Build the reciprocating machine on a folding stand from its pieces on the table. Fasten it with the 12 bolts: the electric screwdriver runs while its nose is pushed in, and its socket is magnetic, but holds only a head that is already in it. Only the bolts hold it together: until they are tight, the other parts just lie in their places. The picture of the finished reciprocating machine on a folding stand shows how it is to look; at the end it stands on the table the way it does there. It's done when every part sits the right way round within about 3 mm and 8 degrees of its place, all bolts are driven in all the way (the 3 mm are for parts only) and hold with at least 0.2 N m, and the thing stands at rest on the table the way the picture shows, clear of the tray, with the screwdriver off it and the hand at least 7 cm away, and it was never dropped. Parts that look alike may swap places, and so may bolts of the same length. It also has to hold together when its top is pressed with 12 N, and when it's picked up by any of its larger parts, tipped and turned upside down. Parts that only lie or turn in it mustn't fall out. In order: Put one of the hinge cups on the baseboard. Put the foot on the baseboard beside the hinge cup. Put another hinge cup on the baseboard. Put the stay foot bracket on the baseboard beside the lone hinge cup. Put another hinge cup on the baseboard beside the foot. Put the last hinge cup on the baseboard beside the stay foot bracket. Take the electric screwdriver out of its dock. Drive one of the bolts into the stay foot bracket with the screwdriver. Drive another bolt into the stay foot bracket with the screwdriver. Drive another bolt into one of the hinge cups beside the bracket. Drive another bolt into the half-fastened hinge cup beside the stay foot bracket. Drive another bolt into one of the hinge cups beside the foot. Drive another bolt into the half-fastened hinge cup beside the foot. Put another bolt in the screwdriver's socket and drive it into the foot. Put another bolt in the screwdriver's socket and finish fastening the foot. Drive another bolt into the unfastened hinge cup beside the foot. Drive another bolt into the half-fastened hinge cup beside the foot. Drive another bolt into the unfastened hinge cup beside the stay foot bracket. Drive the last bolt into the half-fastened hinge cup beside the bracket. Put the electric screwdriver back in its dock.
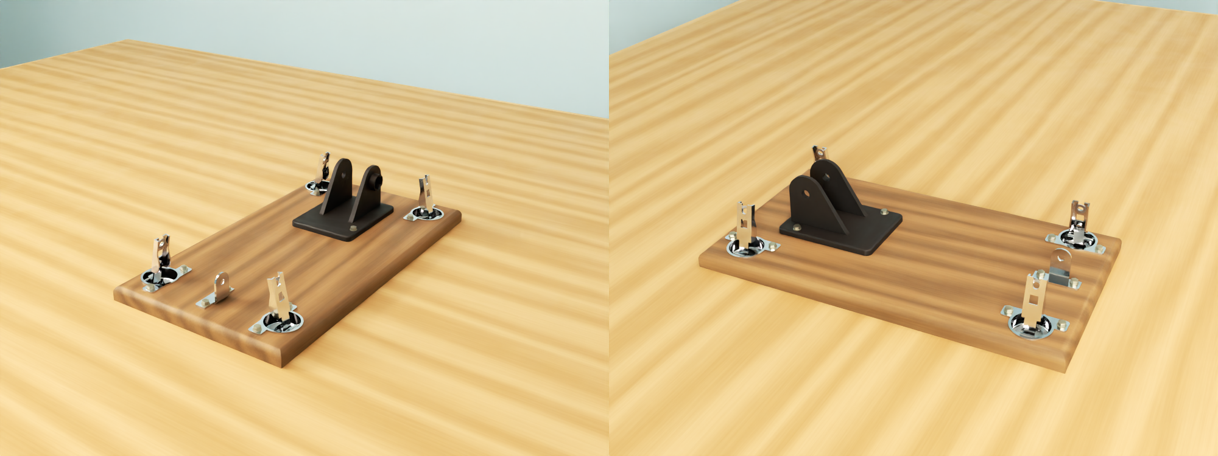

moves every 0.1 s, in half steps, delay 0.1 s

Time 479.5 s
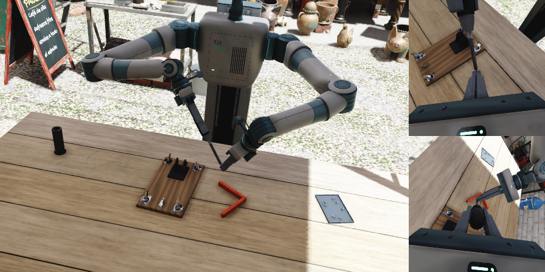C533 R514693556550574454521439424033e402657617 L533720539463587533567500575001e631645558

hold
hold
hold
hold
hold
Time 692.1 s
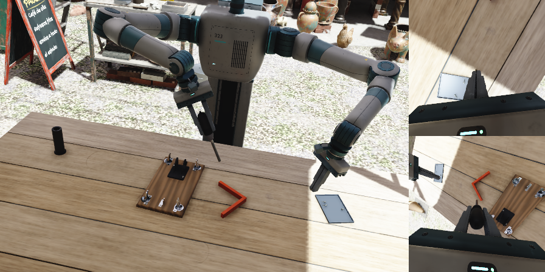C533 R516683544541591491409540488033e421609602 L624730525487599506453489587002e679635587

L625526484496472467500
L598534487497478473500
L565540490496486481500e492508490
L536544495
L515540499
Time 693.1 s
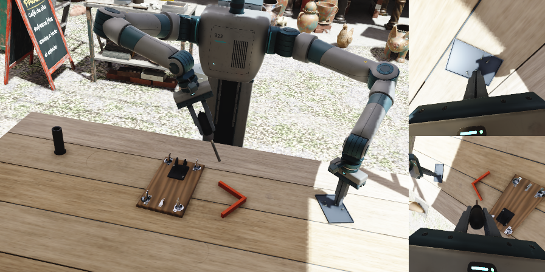C533 R516683544541591491409540488033e421609602 L643742522504600503440500580002e679638587

L498498502
hold
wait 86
L500496502500500500514
L500496502500500498509
hold
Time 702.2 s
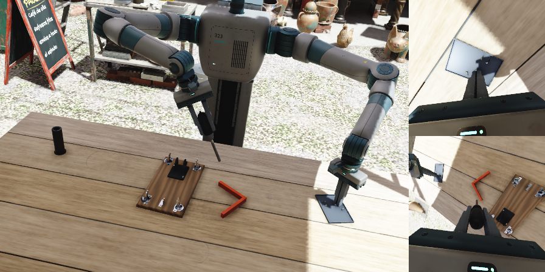C533 R516683544541591491409540488033e421609602 L643742522504600503440500580016e679638587

hold
L497498504500500500500
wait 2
L500496502
L500494502
L500490502
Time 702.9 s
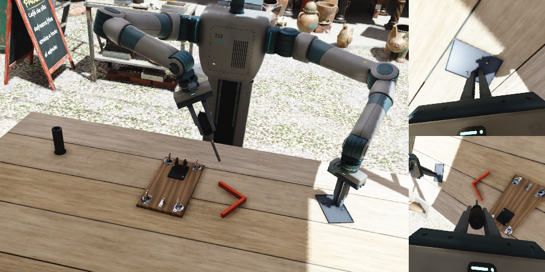C533 R516683544541591491409540488033e421609602 L643742522505600503440500580011e679638587

L497484504
L497476504
L497468504
L500466502
L500470502
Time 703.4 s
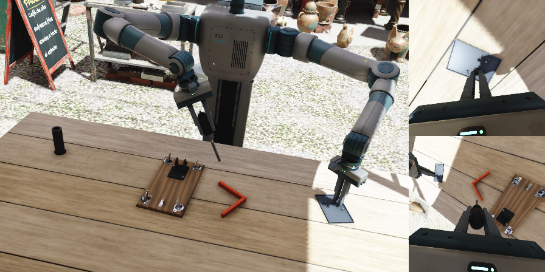C533 R516683544541591491409540488033e421609602 L643738522505600503440500580011e680636588

L500478502
hold
hold
hold
hold
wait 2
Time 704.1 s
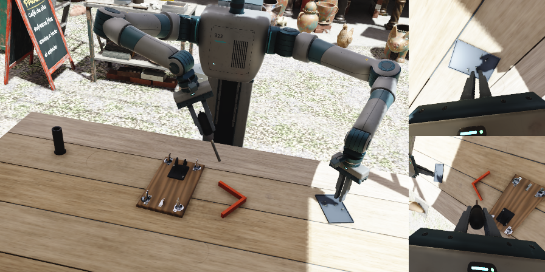C533 R516683544541591491409540488033e421609602 L643735522505600503440500580011e680635588

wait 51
L500496502500498500500
L505492495
L512490488500496500500
L520490481500494500500
L525496478500492500500
L522506482
L517514487
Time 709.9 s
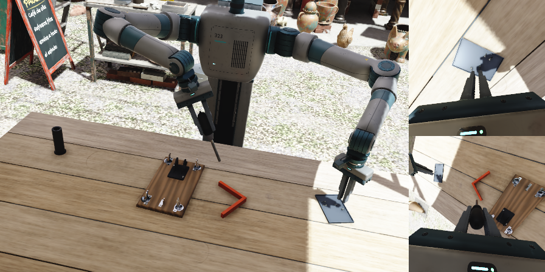C533 R516683544541591491409540488033e421609602 L646735519504600503437500578011e679636587

L509516494
L505514497498498500500
hold
hold
hold
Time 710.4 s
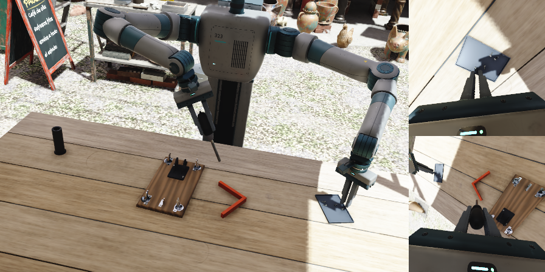C533 R516683544541591491409540488033e421609602 L648738517504600503436500577011e679637587

hold
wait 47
L494498499500508500500
L489498496500516500500
L485498491500522500500e481498480
L484498489500524500500
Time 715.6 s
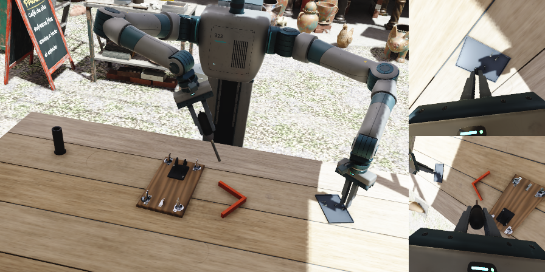C533 R516683544541591491409539488033e421609602 L647738516504600503439500580011e678637586

L481502484500520500500
L477506481
L480514486
L487516491
L494516497
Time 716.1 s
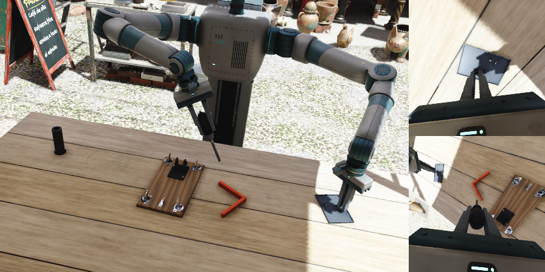C533 R516683544541591491409540488033e421609602 L644740513504600503448500585011e674638582

L498514502
hold
L500504502
hold
hold
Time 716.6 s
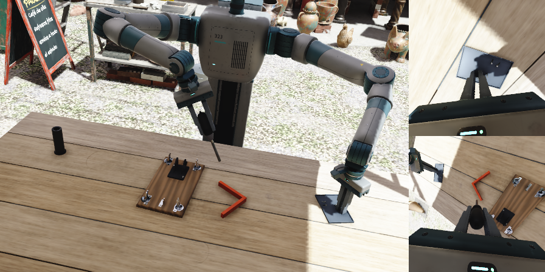C533 R516683544541591491409540488033e421609602 L644742513504600503448500585010e673639582

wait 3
L500498502500500498503
L500498502500500498503
L500498502500500500497
L498498502500500500500
hold
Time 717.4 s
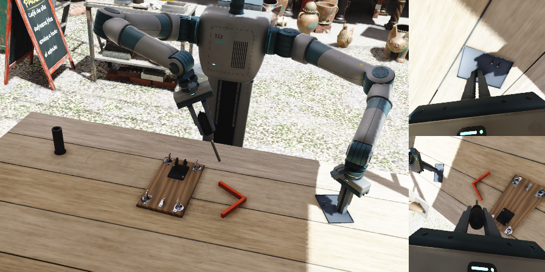C533 R516683544541591491409540488033e421609602 L644742513504600503448500585007e673639581

hold
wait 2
L495498503500500500503
L486498499500500500503
L476498497500500500496
L469496494
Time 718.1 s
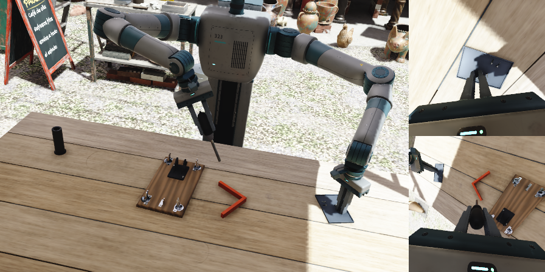C533 R516683544541591491409539488033e421609602 L643742513505600503448500585006e672639581

L471496494
L478496496
hold
hold
L498498502500500500506
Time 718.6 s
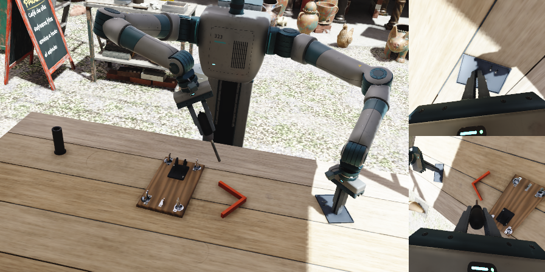C533 R516683544541591491409540488033e421609602 L638742511505600503448500585006e670640579

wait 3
L499496504
hold
L501496504
L507496507
L514496513
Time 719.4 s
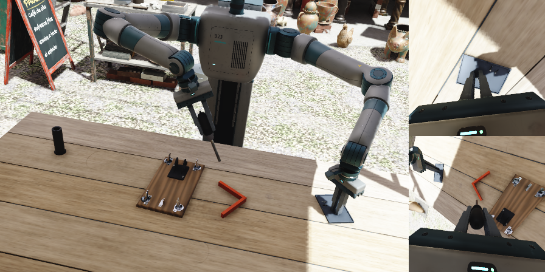C533 R516683544541591491409540488033e421609602 L639742511505600503448500585012e671640579

L519496516
L525496517
L525496517
L521496516
L512498512
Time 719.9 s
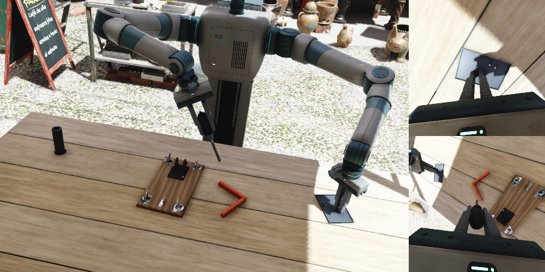C533 R516683544541591491409540488033e421609602 L643742514505600503448500585012e674639582

L507500507
hold
hold
L500498502500500500497
hold
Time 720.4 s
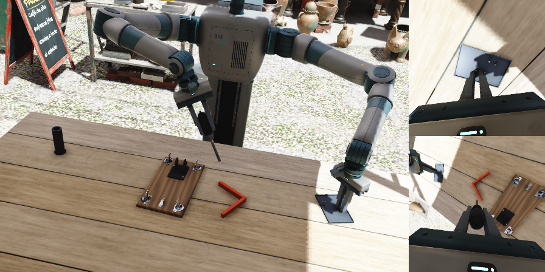C533 R516683544541591491409540488033e421609602 L644742515505600503448500585011e675639583

hold
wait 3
L499498504498500500503
L499498504498500500503
L500498502500500500495
hold
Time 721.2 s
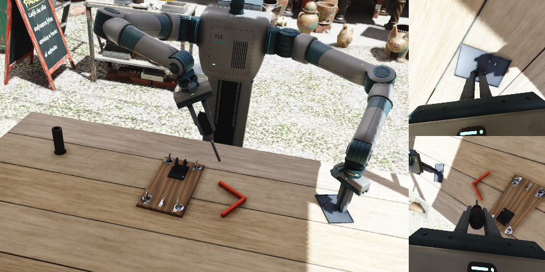C533 R516683544541591491409540488033e421609602 L644742515504600503448500585011e675639583

hold
hold
L498498502498500500495
hold
hold
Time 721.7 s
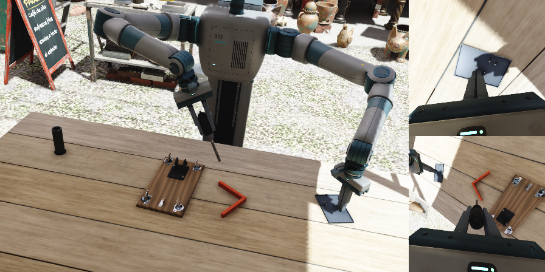C533 R516683544541591491409540488033e421609602 L644742515504600503448500585001e675640583

L499498504
hold
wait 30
R495496503498500498500 L498494502
R489496506499500494500 L498488502e491492492
R482496507496502487500 L491472502502502500500
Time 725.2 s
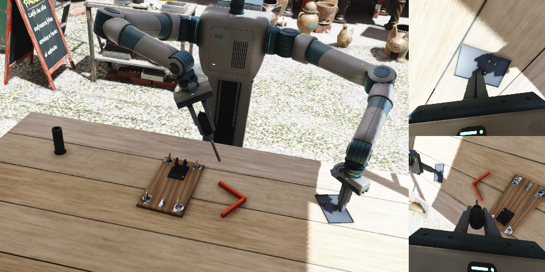C533 R515683544541591491409540488033e420609602 L644742515504600503448500585001e675639583

R472498509496502481500 L476454506501504504500
R469506510494500478500 L453442513502510513500
R476512510496500481500 L421434519502516521500
R488516508497500485500 L393438526504522529500
R499518504 L370452532504526533500e493494493
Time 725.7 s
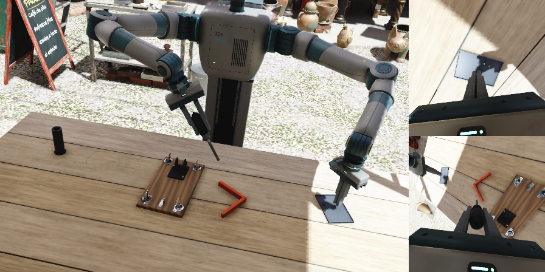C533 R511685545551585488414550487033e411615608 L636733517498600504453496588001e676636584

R504516501 L359466534503526537500
L350476536501528539500
L348480538501528539500
L346482537501528539500e478520479
Re502502498 L346484537499526538500
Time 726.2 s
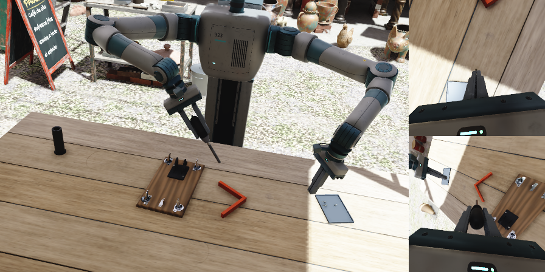C533 R512687545553584488416552487033e411618608 L609728523475597508473485595001e674637582

L348486540496526540500
L347486541494526540500
L347490541494524542500
L348488540492524541500
L346486537490522541500
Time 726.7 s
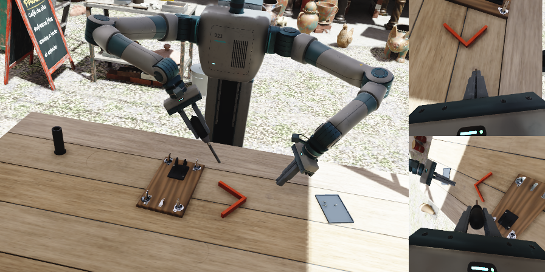C533 R512687545553584488416552487033e411618608 L579726530453587512494483598001e669643578

L346484535488522540500e458546474
L346482537488522540500
L350482536488520540500
L352480536488518540500
L370482532487516536500
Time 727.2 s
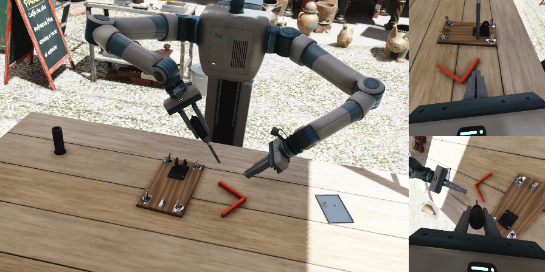C533 R511687545553584488416552487033e411618608 L549723537433573515513492599001e661652573

L397484527488512528500e459544482
L429488519492508519500
L461492511496504511500
hold
L495496503
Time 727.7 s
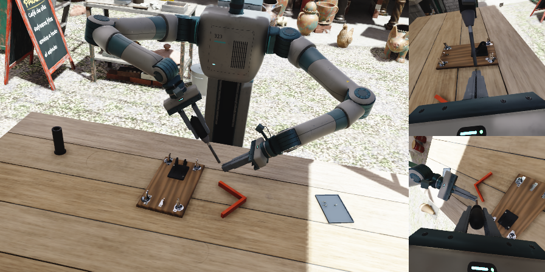C533 R511687545553584488416552487033e411618608 L532721541424562516520500598002e656658571

hold
hold
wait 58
R500498502
R500502500500500498500
R500506498
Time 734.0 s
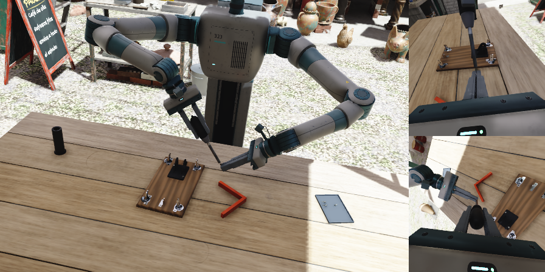C533 R511688545553584488416552487033e411618608 L532721541423562516520500598001e656658571

R502508498
R502506500
R504504503
R504500503
R506498503
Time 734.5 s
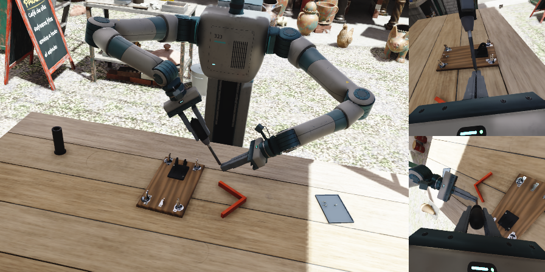C533 R512689545554583488416552487033e411619607 L532721541423562516520500598001e656658571

R506496501
R508494502
R515490499501500506500
R525486499504500521500
R529482498505500527500
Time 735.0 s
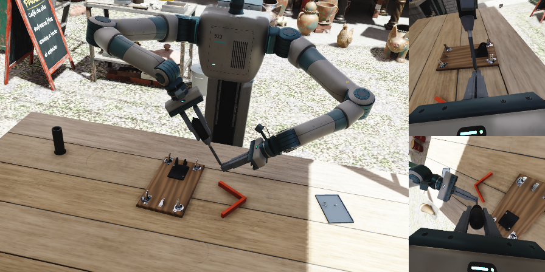C533 R513688544550586489414549488033e414617605 L532721541423562516520500598002e656658571

hold
R512492500502500511500
hold
hold
R500498502
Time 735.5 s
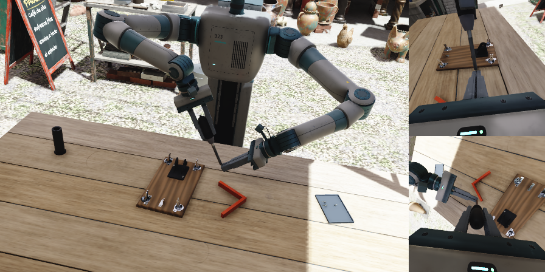C533 R516687544542590491410541488033e421611601 L532721541423562516521500598002e656658571

hold
hold
hold
R500498502494488501500
R499498504477452504500e499514496
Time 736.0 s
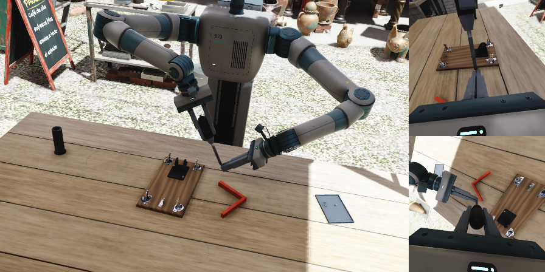C533 R516687544542590491410541487033e421611601 L532721541423562516520500598001e656658571

R501500504460414508500
R501500504447386510500
R501502504441372511500
R499500504439368510500e495542495
R499498504445378510500
